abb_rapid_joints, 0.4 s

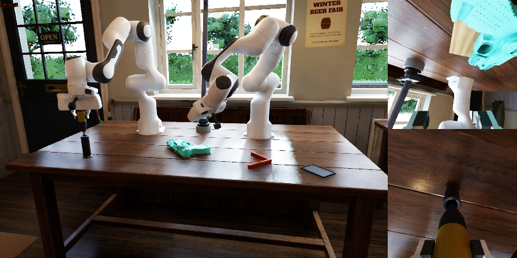R joints 23 6 -39 132 6 44 -35, 558 -509 215, 0 0 -100, 24 -97 0, 37. L joints -42 26 68 133 20 61 65, 410 75 186, -59 -42 -69, 69 -70 -16, 50. Camera 1712 312 474, -94 -21 -25, -21 98 -2
T_ROB_R: MoveAbsJ [22.5,5.8,-39.4,131.9,5.5,43.6,-34.8], vmax, fine, tool0;
T_ROB_R: g_MoveTo 36.6;
T_ROB_L: MoveAbsJ [-42.0,26.3,68.4,133.0,19.5,60.6,64.7], vmax, fine, tool0;
T_ROB_L: g_MoveTo 50.2;

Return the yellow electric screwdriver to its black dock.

T_ROB_R: MoveAbsJ [21.4,9.4,-38.2,133.1,9.3,39.5,-37.5], vmax, fine, tool0;
T_ROB_R: g_MoveTo 26.4;
